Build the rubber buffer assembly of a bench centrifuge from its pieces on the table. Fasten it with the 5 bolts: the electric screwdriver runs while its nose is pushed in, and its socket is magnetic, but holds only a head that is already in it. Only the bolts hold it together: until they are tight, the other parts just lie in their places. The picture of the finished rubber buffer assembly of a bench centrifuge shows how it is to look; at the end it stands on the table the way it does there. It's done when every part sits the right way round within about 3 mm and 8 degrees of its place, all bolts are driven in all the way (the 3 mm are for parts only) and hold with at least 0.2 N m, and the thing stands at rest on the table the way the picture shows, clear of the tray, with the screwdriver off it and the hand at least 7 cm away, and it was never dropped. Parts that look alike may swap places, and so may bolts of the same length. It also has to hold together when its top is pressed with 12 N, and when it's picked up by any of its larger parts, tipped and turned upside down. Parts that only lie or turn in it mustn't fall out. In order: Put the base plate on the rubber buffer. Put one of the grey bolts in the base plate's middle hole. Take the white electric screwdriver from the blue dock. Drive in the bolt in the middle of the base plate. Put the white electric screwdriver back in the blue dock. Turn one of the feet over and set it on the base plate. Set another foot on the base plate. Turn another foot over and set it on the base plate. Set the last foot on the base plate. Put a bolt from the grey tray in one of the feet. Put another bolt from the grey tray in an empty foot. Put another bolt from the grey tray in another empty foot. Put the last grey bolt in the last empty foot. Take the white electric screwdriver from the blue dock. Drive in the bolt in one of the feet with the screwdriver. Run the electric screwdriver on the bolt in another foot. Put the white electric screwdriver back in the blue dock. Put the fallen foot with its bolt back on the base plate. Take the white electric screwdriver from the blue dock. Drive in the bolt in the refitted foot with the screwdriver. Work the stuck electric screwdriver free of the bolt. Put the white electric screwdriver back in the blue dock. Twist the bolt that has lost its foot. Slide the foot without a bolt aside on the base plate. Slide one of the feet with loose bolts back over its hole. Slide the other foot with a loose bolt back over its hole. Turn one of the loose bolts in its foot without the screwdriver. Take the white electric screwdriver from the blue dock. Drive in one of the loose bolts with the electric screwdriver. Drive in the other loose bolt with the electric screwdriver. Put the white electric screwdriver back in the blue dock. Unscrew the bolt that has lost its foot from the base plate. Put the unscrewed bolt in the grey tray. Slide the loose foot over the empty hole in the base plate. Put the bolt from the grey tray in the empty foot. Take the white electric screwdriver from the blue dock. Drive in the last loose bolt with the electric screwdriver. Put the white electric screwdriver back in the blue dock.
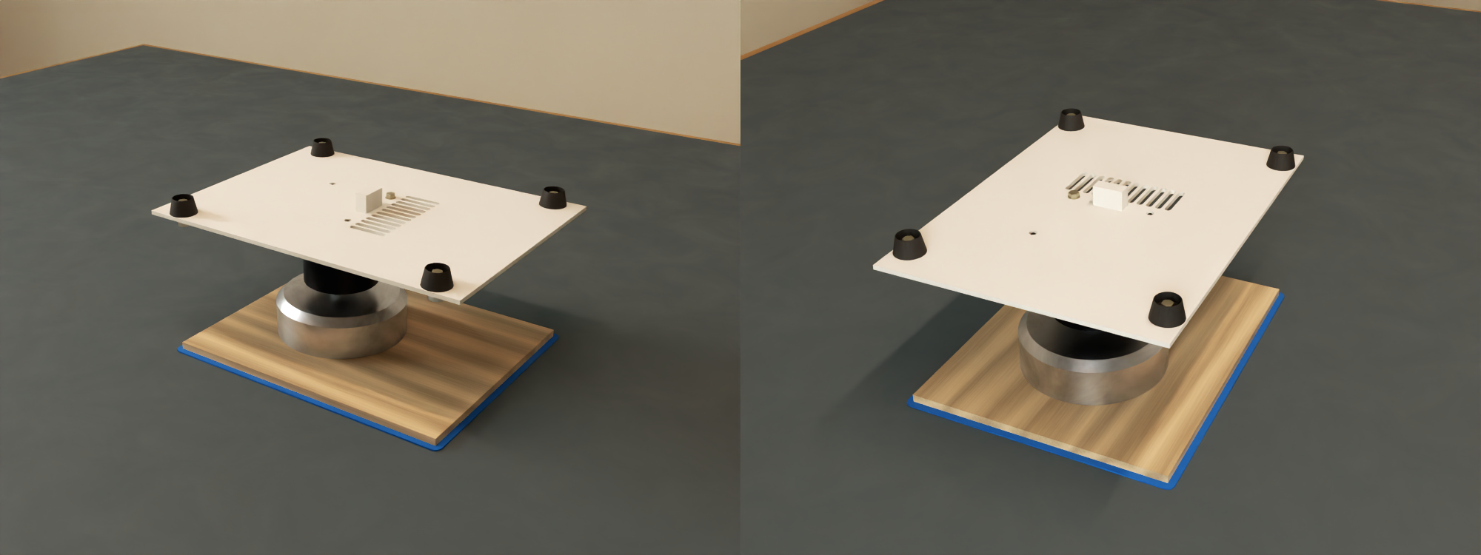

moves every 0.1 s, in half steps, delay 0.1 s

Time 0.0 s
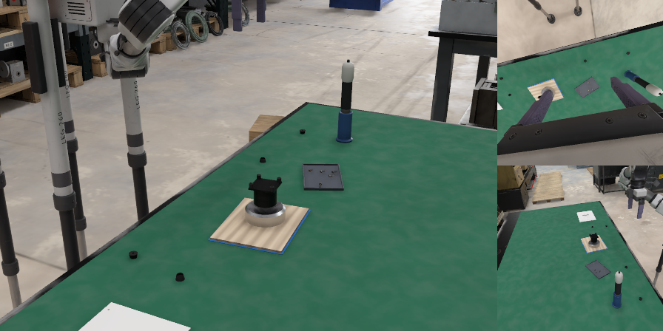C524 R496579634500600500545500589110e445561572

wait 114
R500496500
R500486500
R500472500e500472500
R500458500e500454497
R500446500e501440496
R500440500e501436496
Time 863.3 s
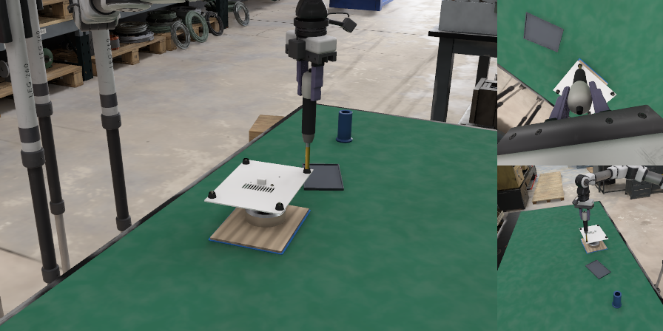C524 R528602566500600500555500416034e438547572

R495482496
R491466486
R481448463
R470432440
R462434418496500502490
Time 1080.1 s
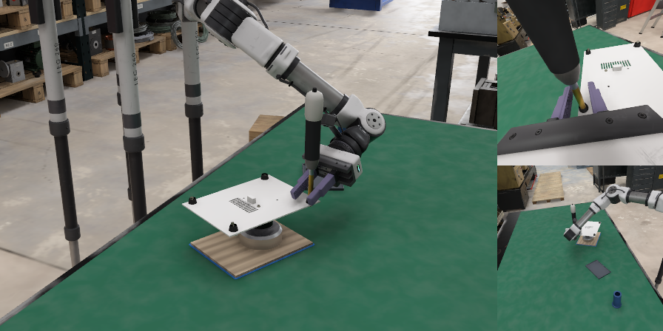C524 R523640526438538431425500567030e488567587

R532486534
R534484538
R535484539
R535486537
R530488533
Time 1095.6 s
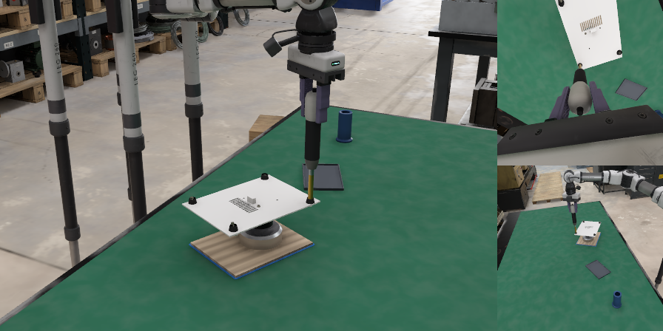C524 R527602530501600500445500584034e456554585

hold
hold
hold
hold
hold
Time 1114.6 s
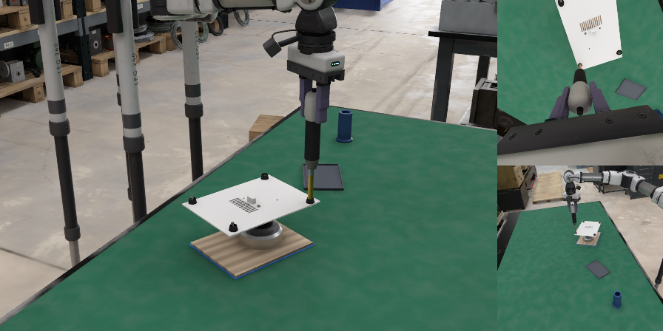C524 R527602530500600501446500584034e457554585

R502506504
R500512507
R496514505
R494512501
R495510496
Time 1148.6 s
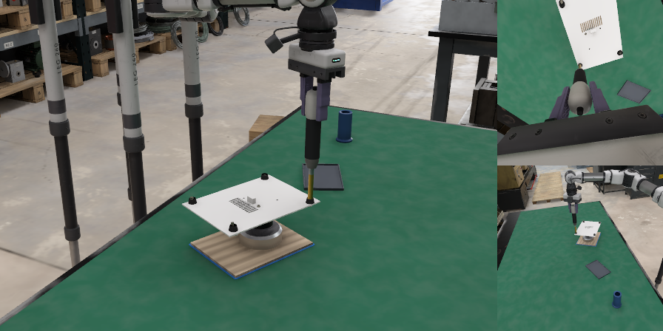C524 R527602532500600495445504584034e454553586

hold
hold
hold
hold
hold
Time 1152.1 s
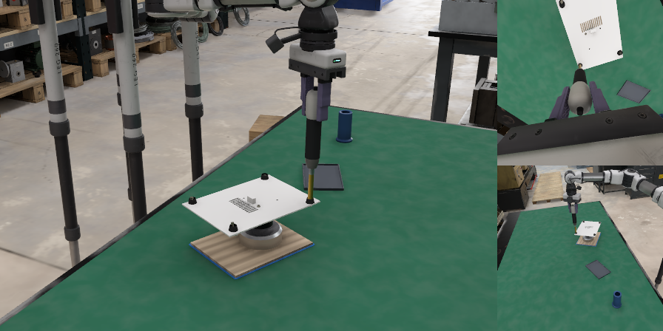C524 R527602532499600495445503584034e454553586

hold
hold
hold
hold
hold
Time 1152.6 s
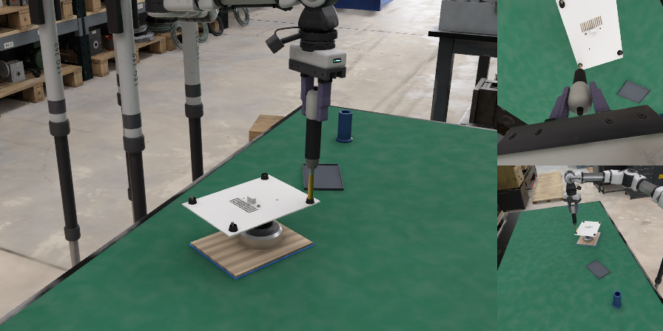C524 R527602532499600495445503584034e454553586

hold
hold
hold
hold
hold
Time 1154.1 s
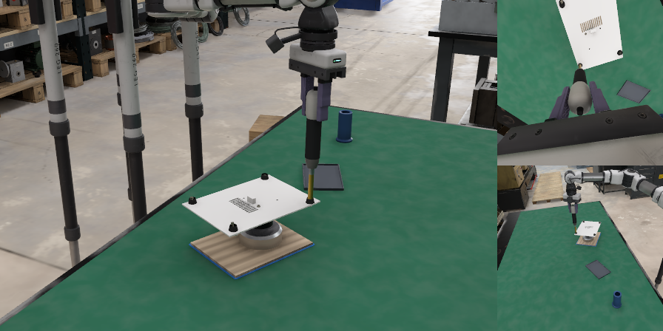C524 R527602532499600495445503584034e454553586

hold
hold
hold
hold
hold
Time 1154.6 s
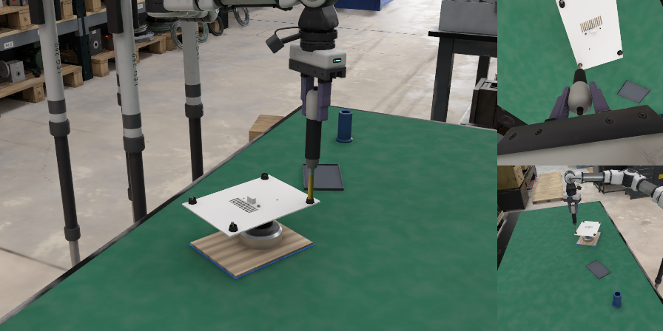C524 R527602532499600495445503584034e454553586

hold
hold
hold
hold
hold
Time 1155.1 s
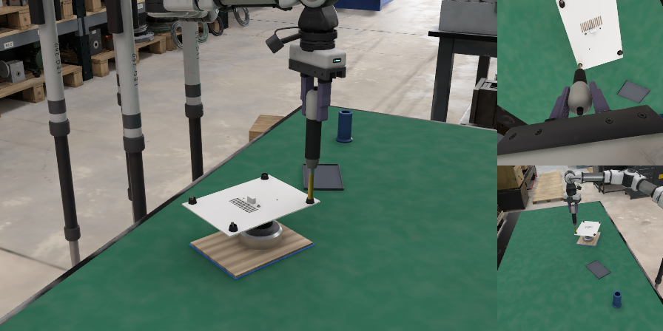C524 R527602532499600495445503584034e454553586

hold
hold
hold
hold
hold
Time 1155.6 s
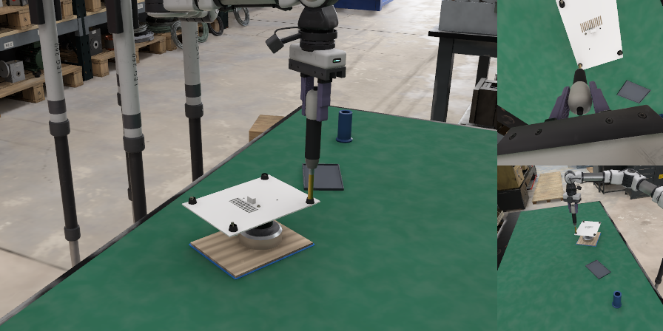C524 R527602532499600495445503584034e454553586

hold
hold
hold
hold
hold
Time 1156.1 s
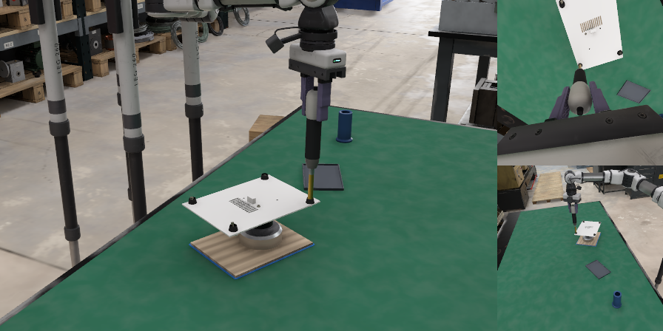C524 R527602532499600495445503584034e454553586

hold
hold
hold
hold
hold
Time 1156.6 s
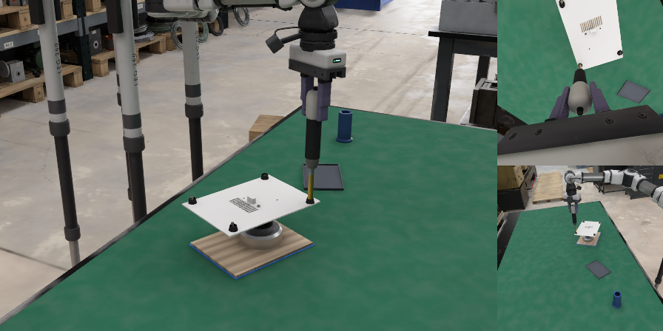C524 R527602532499600495445503584034e454553586

hold
hold
hold
hold
hold
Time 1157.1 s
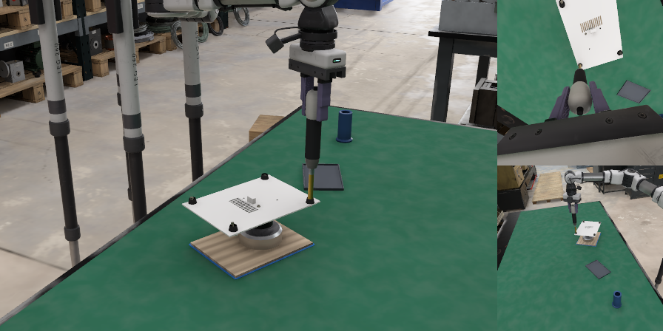C524 R527602532499600495445503584034e454553586

hold
hold
R500494500
R500500500
R502506501
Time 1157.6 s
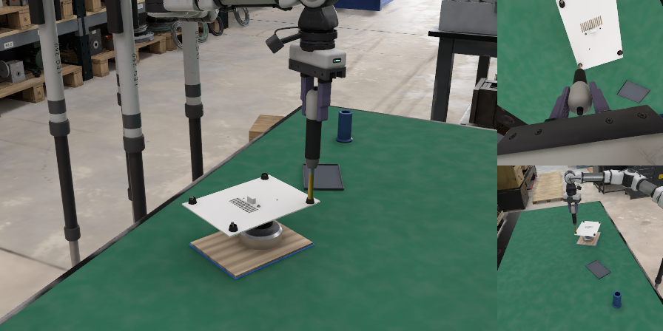C524 R527602532499600495445503584034e454553586

R502512501
R502516501
R500516500
hold
hold
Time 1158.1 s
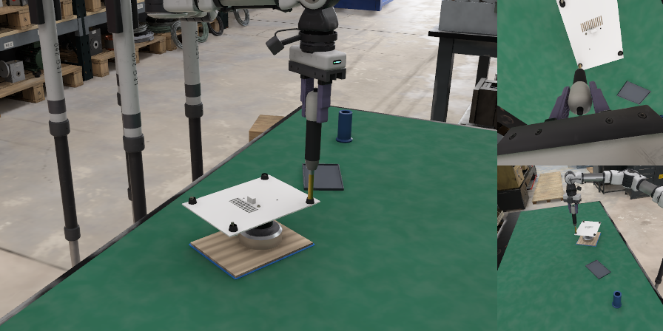C524 R527602532499600495445504583034e454553586

R503506500
R503498500
R503498500
R500500500
hold
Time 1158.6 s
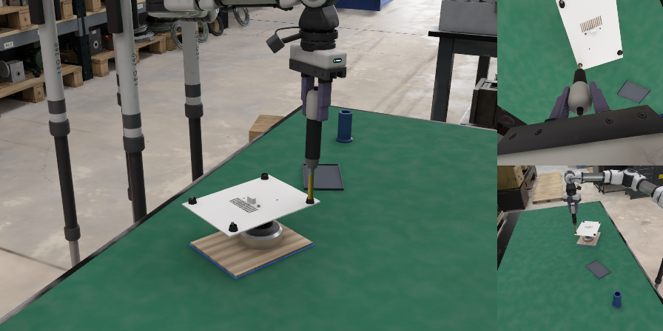C524 R527602532499600495445503584034e454553586

hold
R501506498
R501512498
R501516498
R501516498
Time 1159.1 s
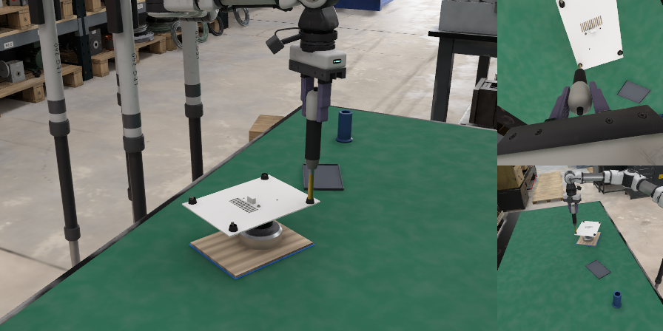C524 R527602532499600495445504584034e454553586

R501514498
hold
R501506498
R500500497
R501498498
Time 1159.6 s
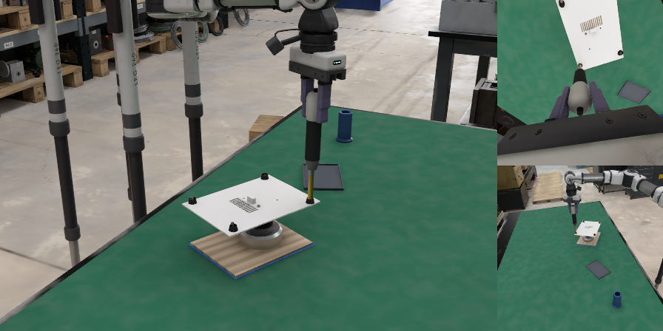C524 R527602532499600495445503584034e455553586

R501500498
hold
R501502498
hold
hold
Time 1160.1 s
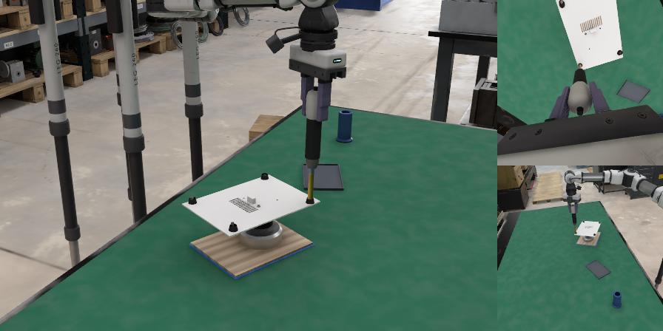C524 R527602532499600495445503584034e455553586

R500502500498500499500
hold
hold
hold
hold
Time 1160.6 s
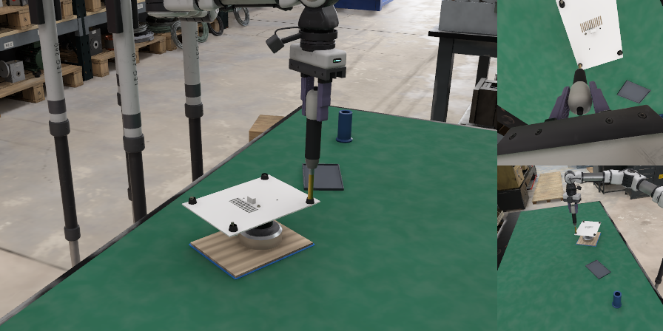C524 R527602532499600495445504584034e454553586

hold
hold
hold
hold
hold
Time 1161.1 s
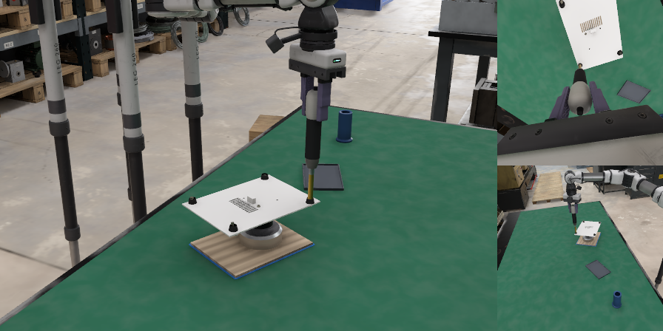C524 R527602532499600495445504584034e454553586

hold
hold
hold
hold
hold
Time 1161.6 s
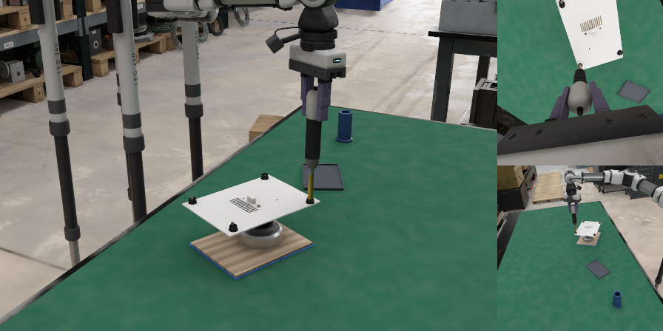C524 R527602532499600495445504584034e454553586

hold
hold
hold
hold
hold
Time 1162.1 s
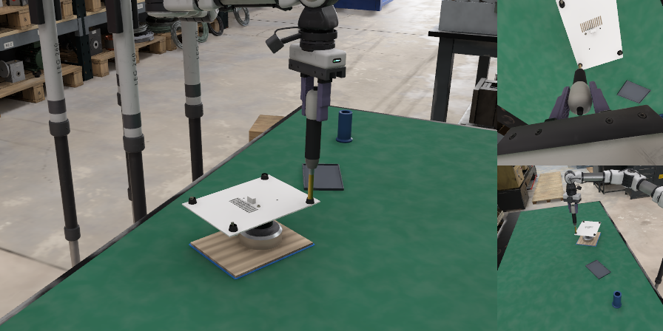C524 R527602532499600495445504584034e454553586

R501502498
hold
hold
hold
hold
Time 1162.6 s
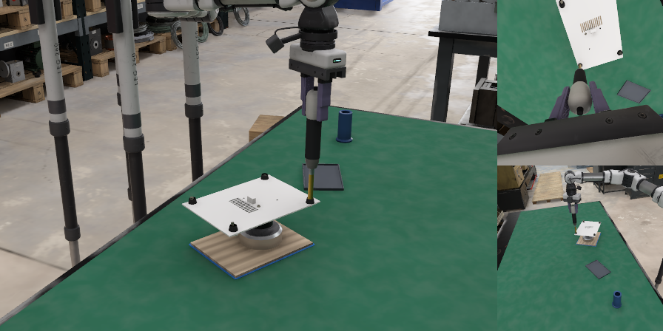C524 R527602532499600495445504584034e454553586

hold
hold
R500502497
R499500494501500498500
R498500493504500498500
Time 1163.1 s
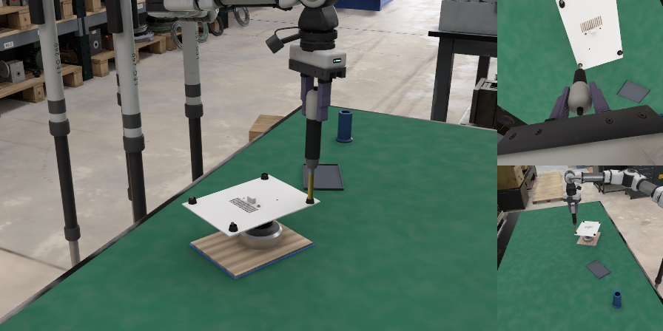C524 R527602532499600496445503584034e455553586

R498500493504500498500
R498500493504500498500
R496500492504500498500
R496500492504500498500
hold
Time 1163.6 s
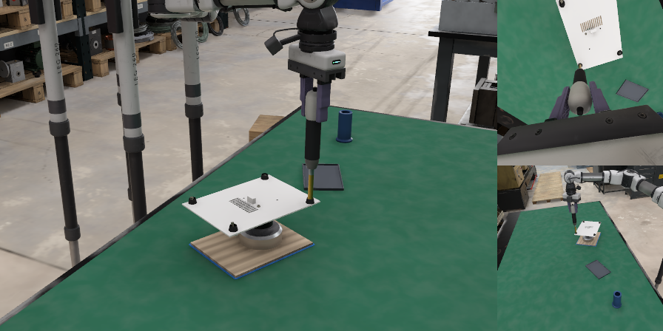C524 R527602531500600498445502584034e456554585

hold
R498500496
hold
hold
hold
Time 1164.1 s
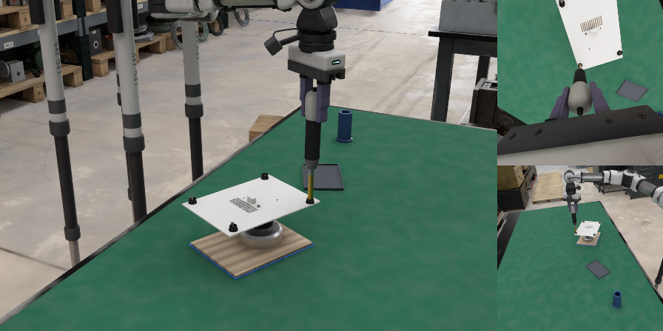C524 R527602530500600498445502584034e456554585

hold
hold
hold
hold
hold
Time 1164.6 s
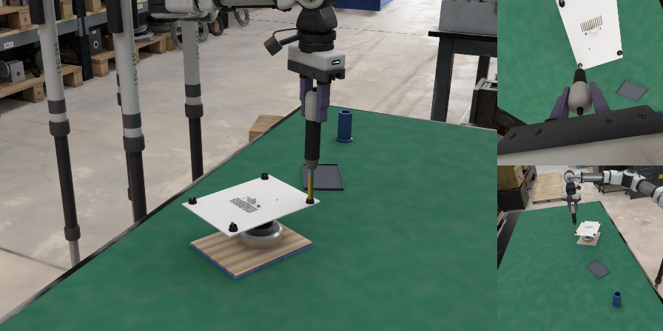C524 R527602530500600498445501584034e456554585

hold
hold
hold
hold
hold
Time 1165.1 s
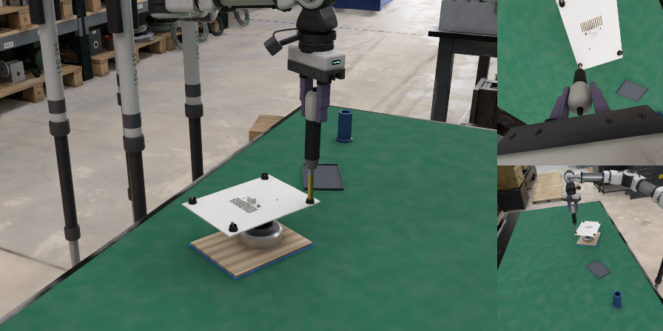C524 R527602530500600498445502584034e456554585

hold
hold
hold
hold
hold
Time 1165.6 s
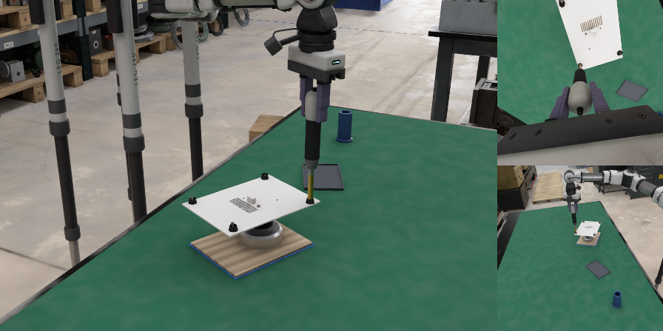C524 R527602530500600498445502584034e456554585

hold
hold
hold
hold
hold
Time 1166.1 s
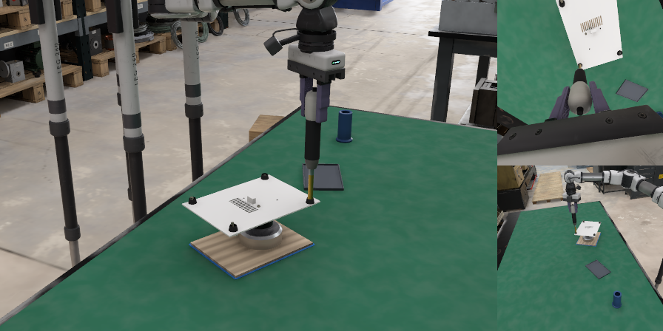C524 R527602530500600498445502584034e456554585

hold
hold
hold
hold
hold
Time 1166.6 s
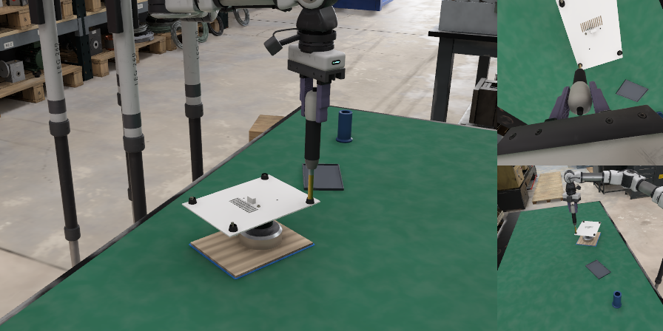C524 R527602530500600498445502584034e456554585

hold
hold
hold
hold
hold
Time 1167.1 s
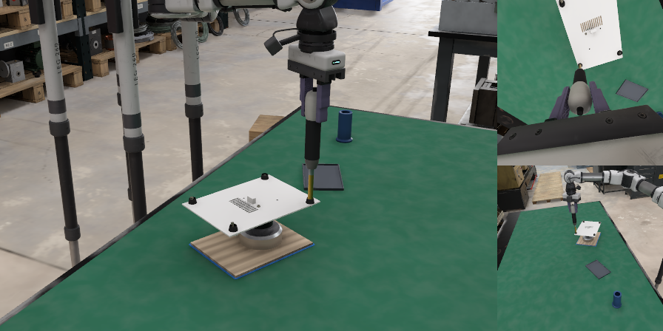C524 R527602530500600498445502584034e456554585

hold
hold
hold
hold
hold
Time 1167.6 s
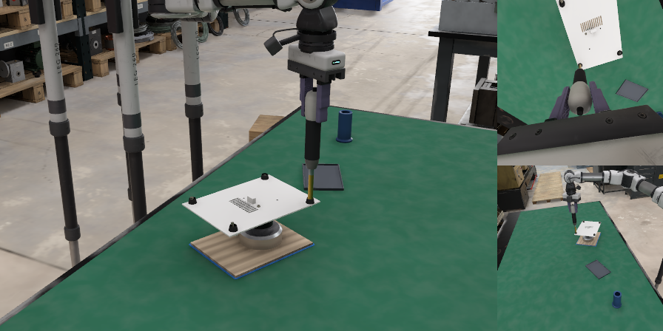C524 R527602530500600498445502584034e456554585

hold
hold
hold
hold
hold
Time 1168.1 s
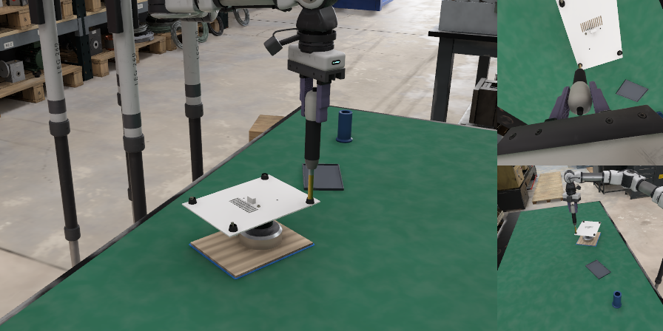C524 R527602530500600498445502584034e456554585

hold
hold
hold
hold
hold
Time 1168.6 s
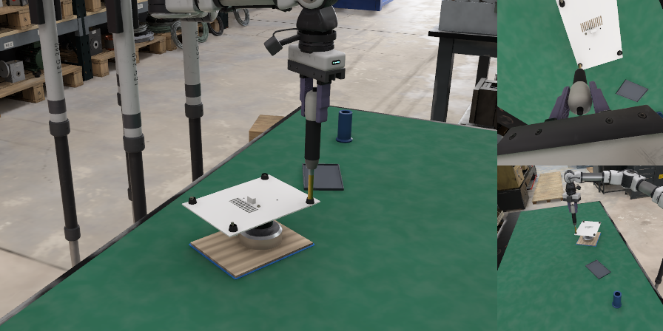C524 R527602530500600498445502584034e456554585

hold
hold
hold
hold
hold
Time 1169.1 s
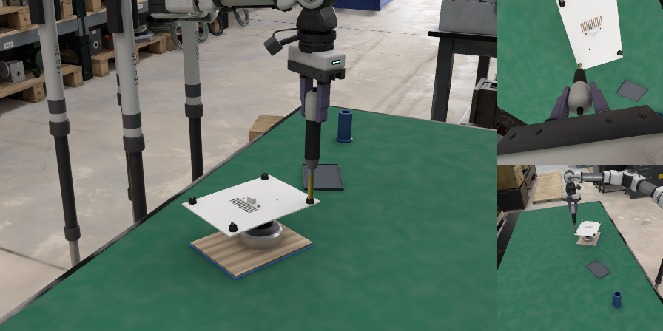C524 R527602530500600498445502584034e456554585

hold
hold
R498500499
R500500503497502500500
R502500507
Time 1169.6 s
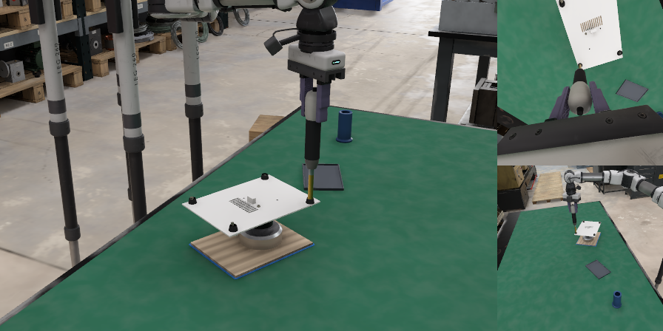C524 R527602531500600497445502584034e455553585

R502500507494500501500
R502500507
R500500503
hold
hold
